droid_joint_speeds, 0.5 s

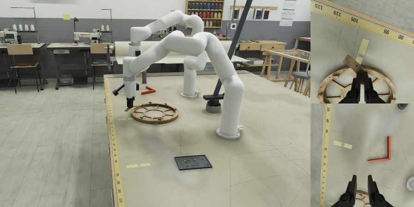R joints 28 -12 -39 126 -8 63 68, 469 -431 231, 0 0 -100, -97 -25 0, 24. L joints 20 32 13 96 -9 53 55, 569 26 97, 0 0 -100, 31 -95 0, 7. Camera 728 1462 645, -20 -91 -35, -98 21 2

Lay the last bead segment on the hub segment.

[0.00, 0.00, 0.00, 0.00, 0.00, 0.00, 0.00, 0.73, 0.34, 0.21, 0.03, -0.25, -0.07, 0.05, 0.30, 1.00]
